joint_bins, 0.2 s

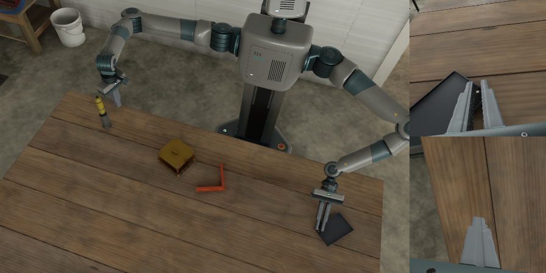R joints 102 89 -94 102 -88 97 -59, 442 -623 216, 0 0 -100, 95 -30 0, 0. L joints 81 64 -123 116 -5 -52 -71, 644 405 23, 82 5 -57, 6 -100 0, 12. Torso joints 671. Base. Camera 1308 65 1468, -54 -16 -82, -32 95 2

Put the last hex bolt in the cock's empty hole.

128 128 128 128 128 128 128 1 127 129 128 128 126 131 129 24 128 128 128 128
